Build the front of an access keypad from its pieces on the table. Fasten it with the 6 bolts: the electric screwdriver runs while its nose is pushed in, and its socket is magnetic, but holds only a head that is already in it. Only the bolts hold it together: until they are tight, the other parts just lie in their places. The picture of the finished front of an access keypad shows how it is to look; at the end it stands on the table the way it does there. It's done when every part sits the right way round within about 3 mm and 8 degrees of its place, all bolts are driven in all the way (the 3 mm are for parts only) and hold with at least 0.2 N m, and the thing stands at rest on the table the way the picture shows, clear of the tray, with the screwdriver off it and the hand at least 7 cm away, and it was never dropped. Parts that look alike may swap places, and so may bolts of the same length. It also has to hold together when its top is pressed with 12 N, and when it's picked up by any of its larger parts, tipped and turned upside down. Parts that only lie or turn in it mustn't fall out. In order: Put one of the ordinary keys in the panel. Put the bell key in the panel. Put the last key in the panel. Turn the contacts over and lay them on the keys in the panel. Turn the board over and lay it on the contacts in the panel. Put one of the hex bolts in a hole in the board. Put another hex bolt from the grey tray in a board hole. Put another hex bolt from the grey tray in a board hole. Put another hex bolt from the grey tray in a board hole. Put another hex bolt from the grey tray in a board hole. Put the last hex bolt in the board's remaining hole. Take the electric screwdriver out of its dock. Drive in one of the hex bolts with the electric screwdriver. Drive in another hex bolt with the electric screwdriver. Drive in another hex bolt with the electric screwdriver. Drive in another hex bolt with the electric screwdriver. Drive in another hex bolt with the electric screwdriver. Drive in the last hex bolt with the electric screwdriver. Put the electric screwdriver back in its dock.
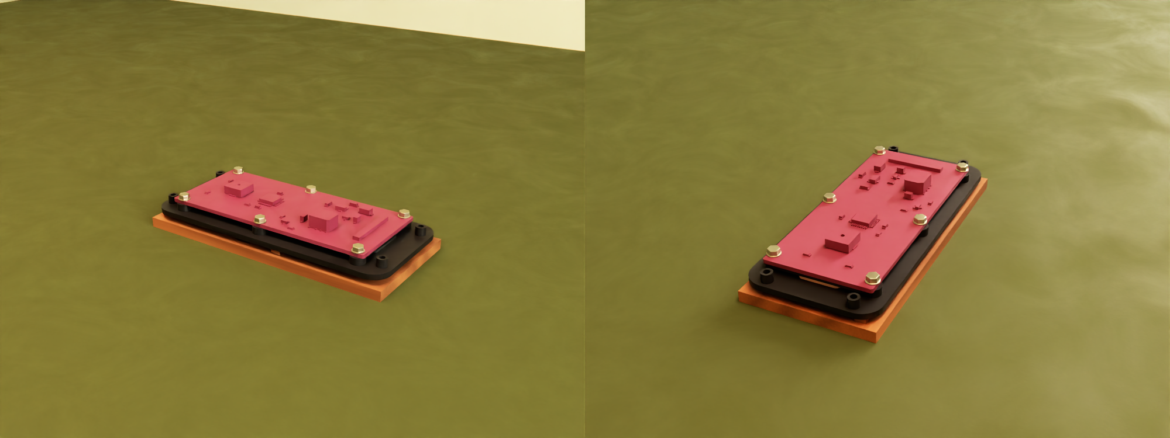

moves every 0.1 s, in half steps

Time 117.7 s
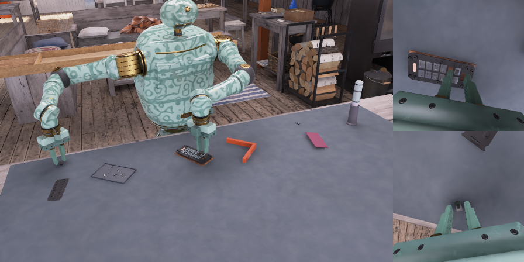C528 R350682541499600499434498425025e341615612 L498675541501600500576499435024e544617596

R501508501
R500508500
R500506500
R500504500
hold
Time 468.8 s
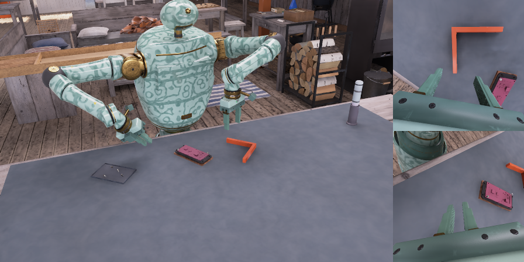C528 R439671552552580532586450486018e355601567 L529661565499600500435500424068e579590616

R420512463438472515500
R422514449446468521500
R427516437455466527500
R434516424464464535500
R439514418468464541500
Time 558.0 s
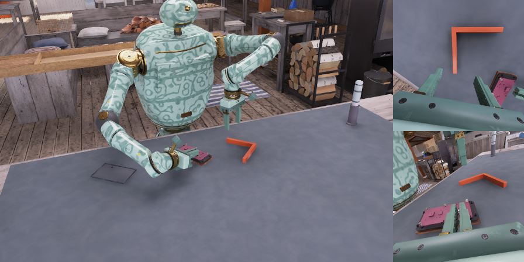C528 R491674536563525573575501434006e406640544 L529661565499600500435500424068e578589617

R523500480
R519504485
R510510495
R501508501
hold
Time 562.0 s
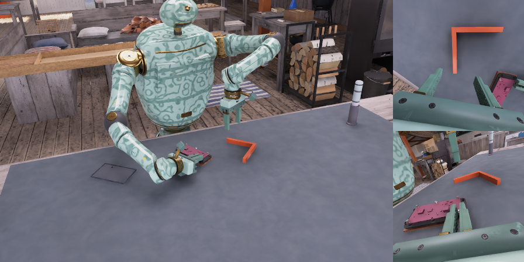C528 R494678533564525573575500434006e414641543 L529661565499600500435500424068e578589617

hold
hold
hold
hold
hold
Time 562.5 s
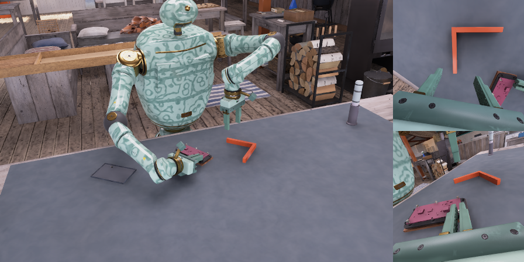C528 R494678533564525573575500434006e414641543 L529661565499600500435500424068e578589617

hold
hold
hold
hold
hold
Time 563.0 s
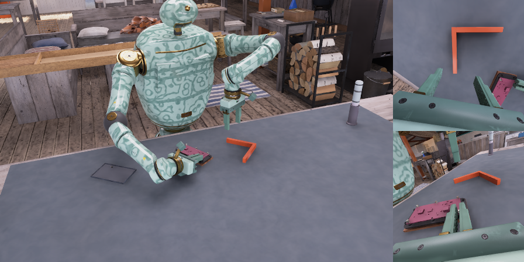C528 R494678533564525573575500434006e414641543 L529661565499600500435500424068e578589617

hold
hold
hold
hold
hold
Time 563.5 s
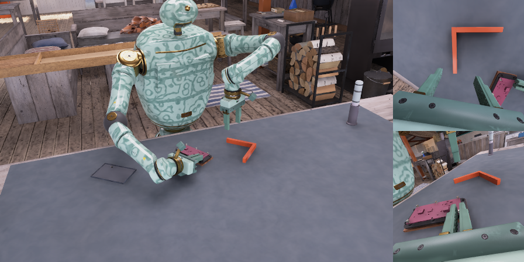C528 R494678533564525573575500434006e414641543 L529661565499600500435500424068e578589617

hold
hold
hold
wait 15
R499500501500500500515
R499500501500500500506
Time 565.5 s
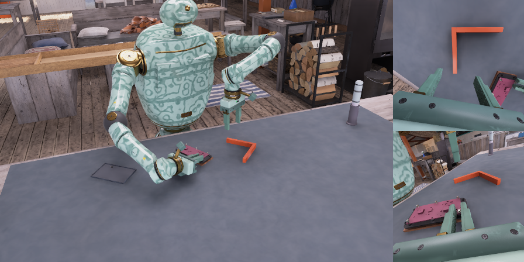C528 R494678533564525573575501434021e414641543 L529661565499600500435500424068e578589617

R500500500500500500506
R500490500
R499480501
R485472502498502517500
R463470499497506543500
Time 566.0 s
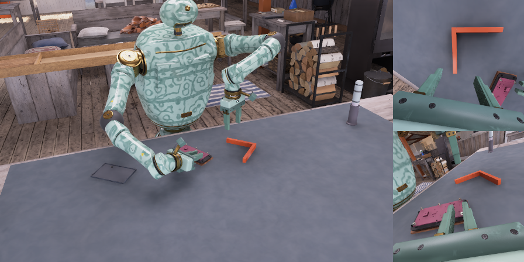C528 R492674533562531572574507433017e411639543 L529661565499600500435500424068e578589617

R446472497495510560500
R436478496492514568500
R433478497490518571500
R433476497488522570500
R430476497488526567500
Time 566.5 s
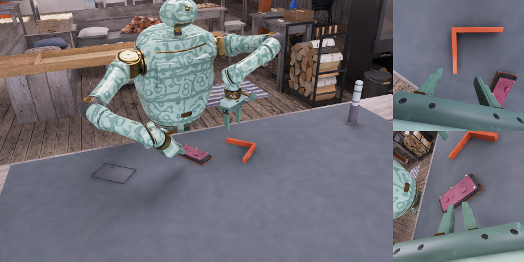C528 R475668532541570559547539421017e395624540 L529661565499600500435500424068e578589617

R428478497487530566500
R425480497485534562500
R422484494482540559500
R419488495482544556500
R419490495483546552500
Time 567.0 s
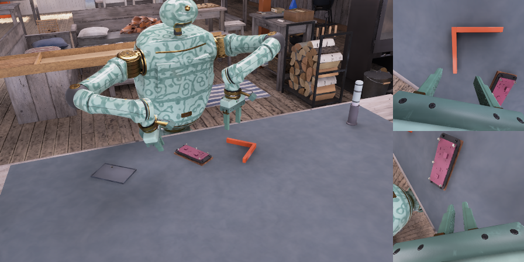C528 R454663530515592536492537408017e383612543 L529661565499600500435500424068e578589617

R416492495480552546500
R415498496480554541500
R415506496479558535500
R415514496479560529500
R416522498480562522500
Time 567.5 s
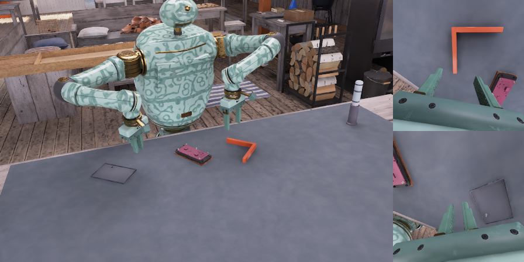C528 R433664529498599515438510422017e370608551 L529661565499600500435500424068e578589617

R415528499482564517500
R412534499484566509500
R412538499485568505500
R421540499486564501500
R433540497489554498500
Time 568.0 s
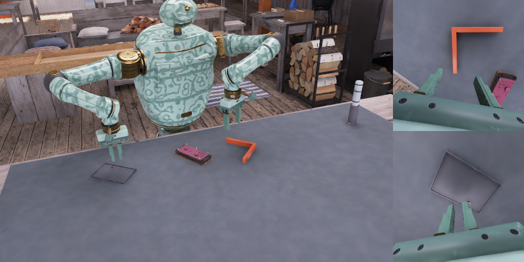C528 R411674529498600503405499470017e355605566 L529661565499600500435500424068e578589617

R453536498493538499500
R470532500496522499500
R487520502
hold
R500500500
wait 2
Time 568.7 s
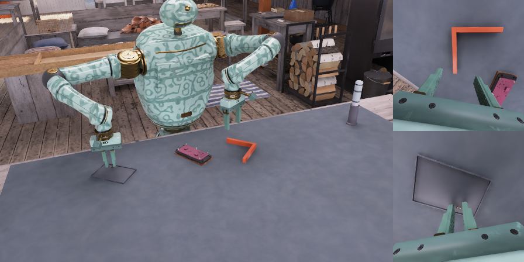C528 R406680529499600501401499484017e352604571 L529661565499600500435500424068e578589617

hold
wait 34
R499498501500502500496
R500500500500500500500
R500504500500498500500
R500506500
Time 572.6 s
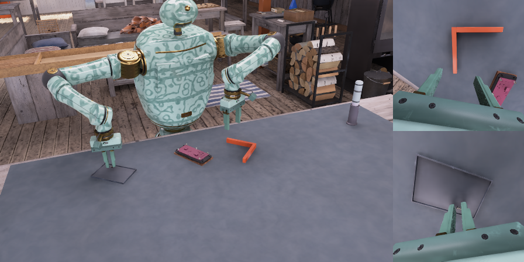C528 R406681529499600501401499483013e352604571 L529661565499600500435500424068e578589617

R500506500500498500500
R500506500
R499506501500500500503
R499506501
R499504501500500500496
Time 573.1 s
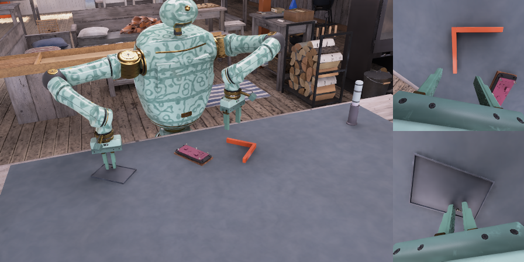C528 R406683528499600501402499483016e352605570 L529661565499600500435500424068e578589617

hold
R499502501
hold
R500502500
R501502501
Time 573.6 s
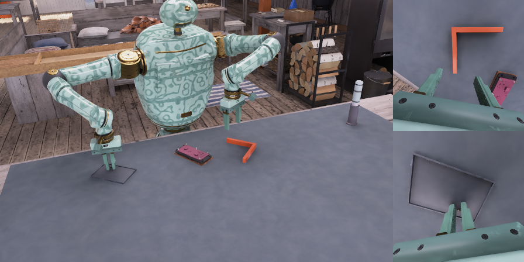C528 R406683528499600501402499483012e352605570 L529661565499600500435500424068e578589617

R501502501
R500498500
hold
hold
R500500503
hold
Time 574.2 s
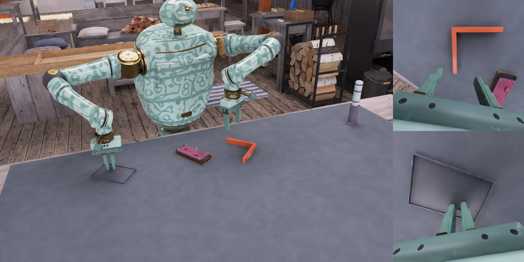C528 R406683528499600501402499483012e353605570 L529661565499600500435500424068e578589617

hold
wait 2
R500498500500500500496
hold
R500498500500500500497
hold
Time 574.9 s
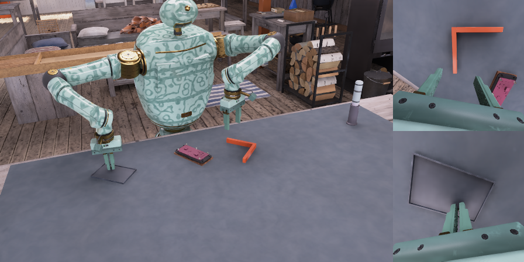C528 R406683528499600501402499483006e353605570 L529661565499600500435500424068e578589617

hold
R500498503500500500504
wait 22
R499500499497500500500
R496500496
hold
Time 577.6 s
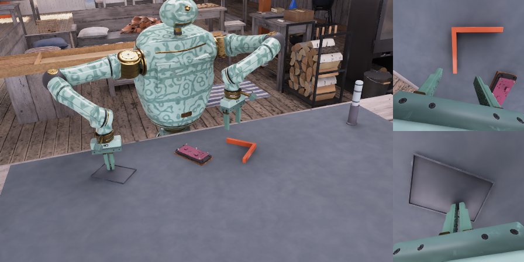C528 R406683528499600500402499483006e352605570 L529661565499600500435500424068e578589617

R497498500
hold
hold
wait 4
R500498500500500500515
R500498500500500500507
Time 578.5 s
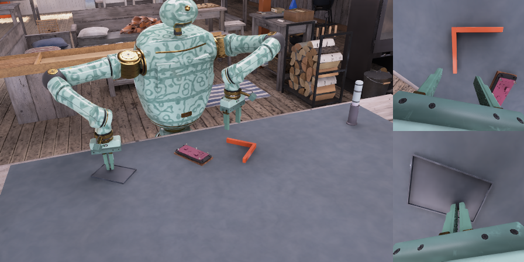C528 R405683528499600500402499483011e352604571 L529661565499600500435500424068e578589617

hold
hold
R499500501500500500503
R499494501
R500488500
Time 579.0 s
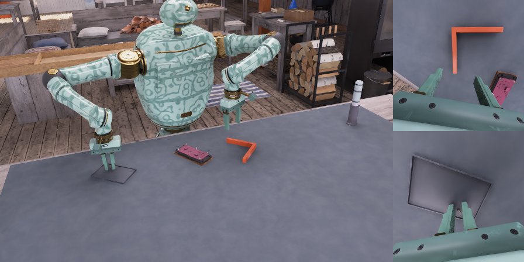C528 R405683528499600500402499483016e352604571 L529661565499600500435500424068e578589617

R501484499
R501486499
R501490499
R500496500501500499505
hold
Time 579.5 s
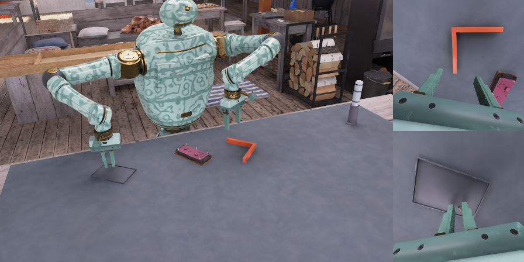C528 R406680527499600500402499483018e352604571 L529661565499600500435500424068e578589617

hold
R500498500499500501497
hold
hold
R499500501
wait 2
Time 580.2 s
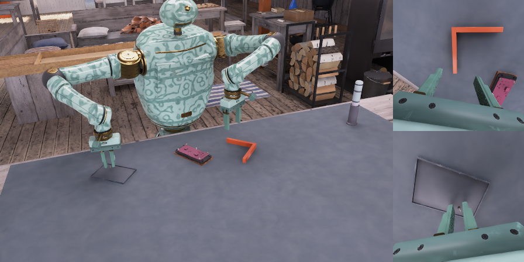C528 R405680527499600500402499483018e352604571 L529661565499600500435500424068e578589617

hold
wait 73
R501498501500498500495
R501502501500490500500
R501506501501476499500
R500508500501474499500
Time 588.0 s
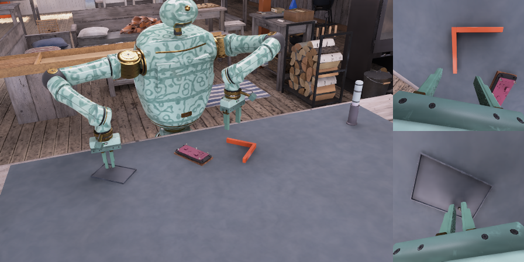C528 R406681528499600501404499472013e352604571 L529661565499600500435500424068e578589617

R500506500500480500500
R500506500
R499506501499496499503
R499504501
R500502500500500500500
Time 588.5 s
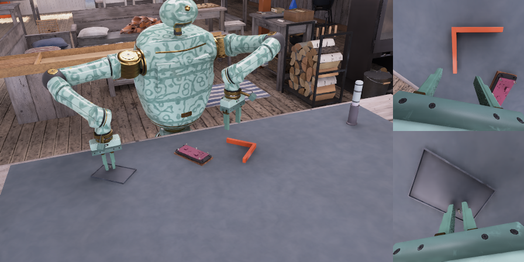C528 R405683527500600500406500465016e352604571 L529661565499600500435500424068e578589617

R501502501500500500496
R500502500
R500502500
R500502500
R500502500
R499502501
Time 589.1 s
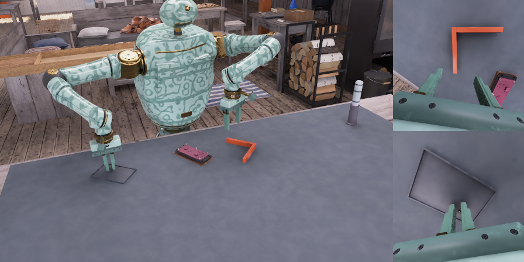C528 R406683527499600500406500465012e353605570 L529661565499600500435500424068e578589617

R500500500
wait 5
R499500501
R499498501
R499498501500500500495
hold
R500498500500500500497
hold
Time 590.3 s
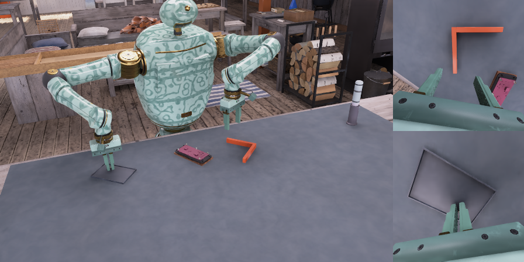C528 R406683527499600500406500465006e352605570 L529661565499600500435500424068e578589617

hold
R499500501
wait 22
R500496500
R500488500
R503476503501498499500
R519466509505486494500
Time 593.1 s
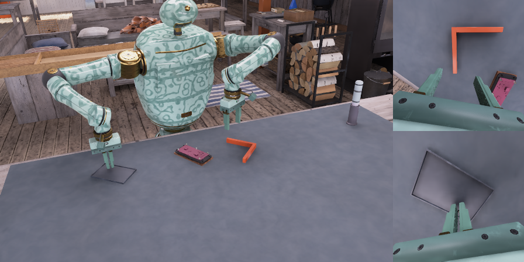C528 R406680528500600501407501464006e352604571 L529661565499600500435500424068e578589617

R537460512511472488500
R556458515517458481500
R565460518521450473500
R569462522521444468500
R568464523518446465500
